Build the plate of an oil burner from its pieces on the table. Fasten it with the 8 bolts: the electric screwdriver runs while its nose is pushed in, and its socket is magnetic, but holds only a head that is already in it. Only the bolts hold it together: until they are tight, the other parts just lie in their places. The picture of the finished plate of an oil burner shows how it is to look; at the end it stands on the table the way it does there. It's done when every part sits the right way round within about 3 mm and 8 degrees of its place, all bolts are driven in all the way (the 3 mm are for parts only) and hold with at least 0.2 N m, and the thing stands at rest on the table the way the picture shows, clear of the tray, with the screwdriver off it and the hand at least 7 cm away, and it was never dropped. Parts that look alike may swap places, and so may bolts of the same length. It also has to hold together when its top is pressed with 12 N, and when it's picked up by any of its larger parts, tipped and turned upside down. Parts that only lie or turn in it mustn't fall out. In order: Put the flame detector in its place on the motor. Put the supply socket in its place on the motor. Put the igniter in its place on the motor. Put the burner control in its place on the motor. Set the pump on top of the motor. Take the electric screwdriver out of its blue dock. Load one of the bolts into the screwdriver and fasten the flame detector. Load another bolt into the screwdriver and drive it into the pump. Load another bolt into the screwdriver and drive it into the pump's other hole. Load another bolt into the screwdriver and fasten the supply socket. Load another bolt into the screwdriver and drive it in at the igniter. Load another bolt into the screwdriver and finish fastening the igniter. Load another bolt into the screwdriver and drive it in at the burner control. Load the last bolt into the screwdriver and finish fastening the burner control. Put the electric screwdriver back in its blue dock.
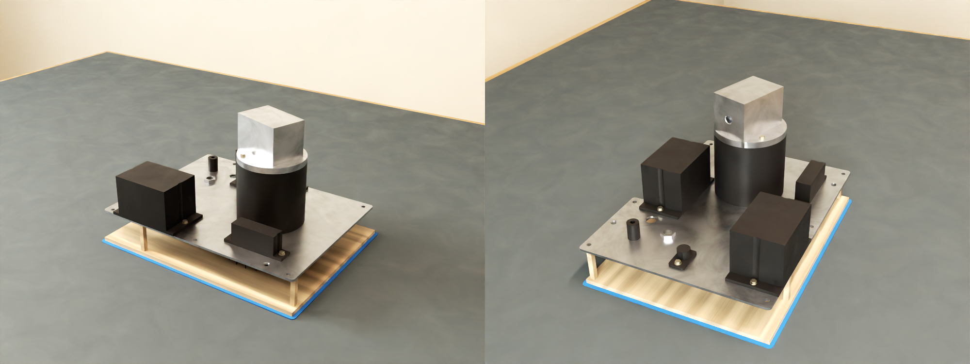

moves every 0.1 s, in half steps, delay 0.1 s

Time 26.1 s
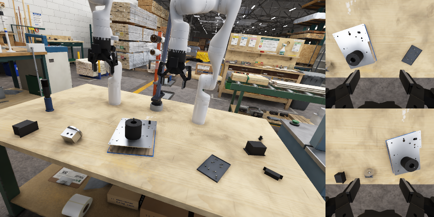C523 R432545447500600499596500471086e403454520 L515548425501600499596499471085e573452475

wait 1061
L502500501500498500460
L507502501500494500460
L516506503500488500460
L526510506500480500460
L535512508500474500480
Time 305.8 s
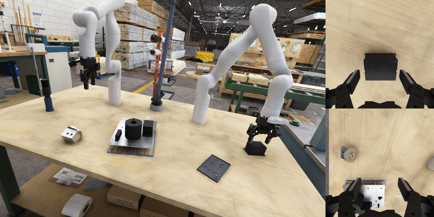C523 R408569461501600500502500600080e425452528 L636611423499600500400499496085e611465458

hold
hold
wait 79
L500502500
L498508499
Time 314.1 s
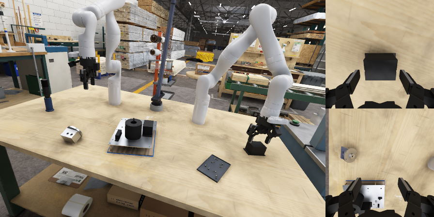C523 R408569461501600500502500600080e425452528 L636611423499600500400499496085e611465458

L497518500
L499530502502500501500
L499534502
L499532502
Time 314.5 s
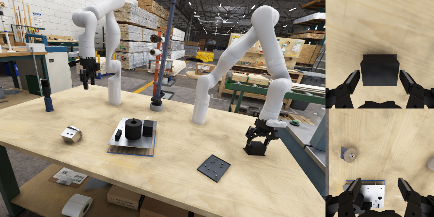C523 R408569461501600500502500600080e425452528 L636617423498600501400498496085e614468455

L497526500
L500516500
L501508498
hold
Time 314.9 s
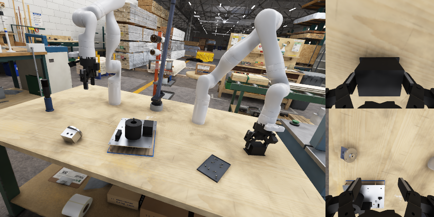C523 R408569461501600500502500600080e425452528 L636621423499600501400499496085e615470452

hold
L500500500500500500460
L500500500500500500460
L500500500500500500460
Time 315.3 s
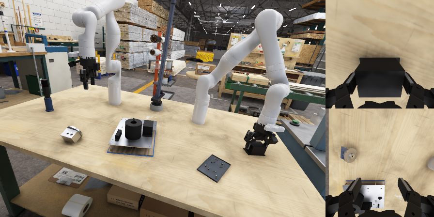C523 R408569461501600500502500600080e425452528 L636621423499600501400499496074e616470452

L500500500500500500460
L500500500500500500490
L500500500500500500490
L500500500500500500490
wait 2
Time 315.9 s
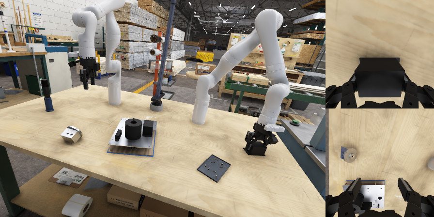C523 R408569461501600500502500600080e425452528 L636621423499600501400499496073e616470452

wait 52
L500494500
L500484500
L498468499500500497500
L493452499504500495500
L484450500509500492500
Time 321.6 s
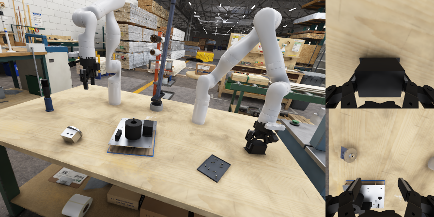C523 R408569461501600500502500600080e425452528 L635616423500600501400500496073e611466455

L477456500516500487500
L472464503519500482500
L469468503521500481500
L465472505522500479500
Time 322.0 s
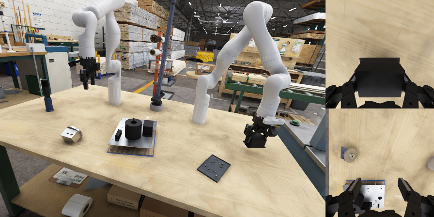C523 R408569461501600500502500600080e425452528 L630607424509599512401510496073e595463452

L462474503523500478500
L460474501524500476500
L458476502527500476500
L456476503529502474500
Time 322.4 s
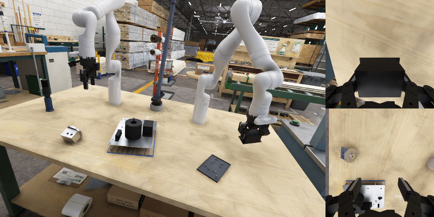C523 R408569461501600500502500600080e425452528 L622602424524593528403525498073e579465445

L456474503529502474500
L458474504527500473500
L456474503527500473500
L456476503529500474500
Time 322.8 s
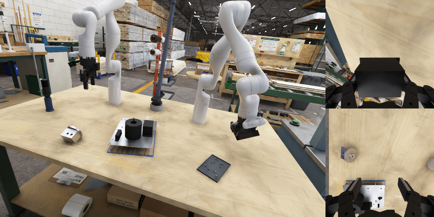C523 R408569461500600500502500600080e425452528 L613596425541580545410543505073e564471436

L456474503529500474500
L456474503527500476500
L456474503527500476500
L458474504529500474500
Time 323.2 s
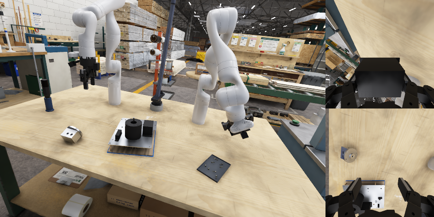C523 R408569461500600500502500600080e425452528 L603590426554561559419557516073e551482428

L456474503529500474500
L458474502527500476500
L459474503526500477500
L462476503523500478500
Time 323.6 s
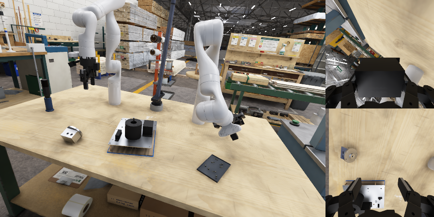C523 R408569461500600500502500600080e425452528 L594584426563537568430566528073e539495421

L465480502522500479500
L472482503519498482500
L477486502516498487500
L484490500510500490500
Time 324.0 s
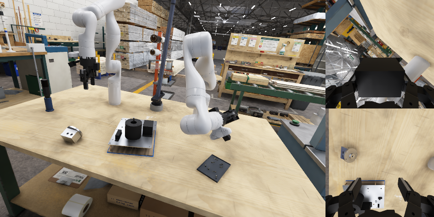C523 R408569461501600500502500600080e425452528 L587580427567518572440570538073e532505418

L489494501508500493500
hold
L499498502501500498500
L500498500
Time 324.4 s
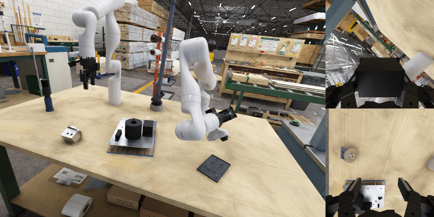C523 R408569461501600500502500600080e425452528 L585579427567512573443571541073e530507417

hold
hold
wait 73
L493500502497500500500
L485500503493500499500
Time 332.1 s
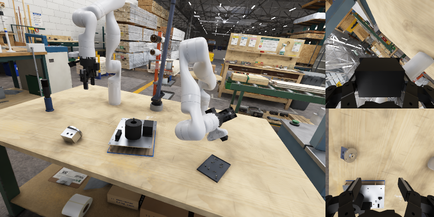C523 R408569461501600500502500600080e425452528 L584579427567512573443571541073e530507417

L469502506487498500500
L455502508480496499500
L439504512473496499500
L426504515467496499500
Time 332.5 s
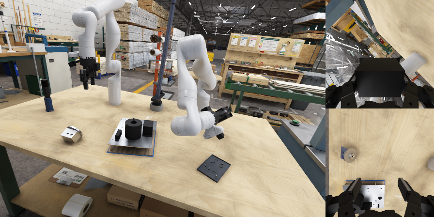C523 R408569461501600500502500600080e425452528 L577580429566520572443576531073e525502423

L419506517467492499500
L418504516464490500500
L418506516464490500500
L415504516465490502500
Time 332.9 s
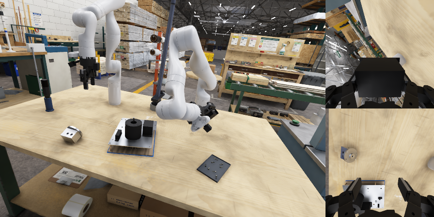C523 R408569461501600500502500600080e425452528 L559581432563538568443582507073e518495434

L417506517466488501500
L418504516466486501500
L418504516468484502500
L416504515466484504500
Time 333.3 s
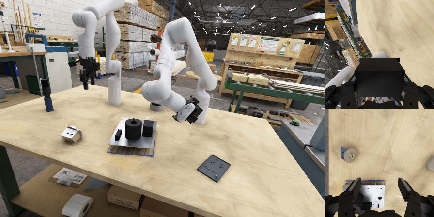C523 R408569461501600500502500600080e425452528 L541582436557555561443580481073e514488446

L418506516466484504500
L418506516468484505500
L417504517471482505500
L417504517471480505500
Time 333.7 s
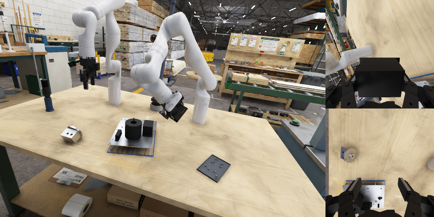C523 R408569461501600500502500600080e425452528 L523584439548570552445571455073e511483457

L418506516469480506500
L418506516469480506500
L416504515471480507500
L416504515472478509500
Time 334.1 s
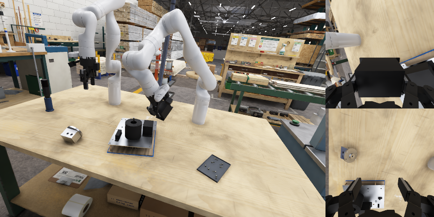C523 R408569461501600500502500600080e425452528 L505585443538583541452556432073e509479468

L418504516472478509500
L418504516472478509500
L416502515473476511500
L415504513474476513500
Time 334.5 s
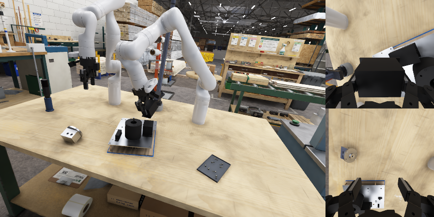C523 R408569461501600500502500600080e425452528 L487586447527592529462537415073e507477479

L416502515476476511500
L418504516477476512500
L422508514476474514500
L427512513477474515500
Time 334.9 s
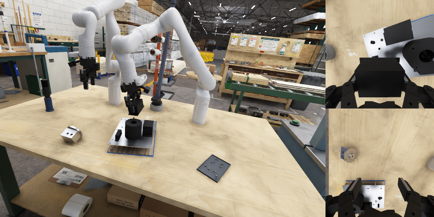C523 R408569461501600500502500600080e425452528 L468587450514598516477519404073e505476489

L443520510480476515500
L459530506483478515500
L479548501486482511500
L493560499490488510500
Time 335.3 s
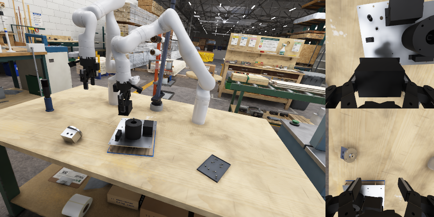C523 R408569461501600500502500600080e425452528 L457593452502600503494503400073e504477497

L503560500493492505500
L503552500
L502538501499500502500
L503524500
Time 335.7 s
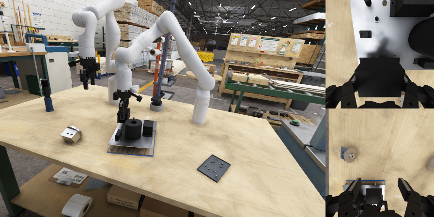C523 R408569461501600500502500600080e425452528 L456605452499600499499499400073e500480498

L501510498
L501502498
hold
hold
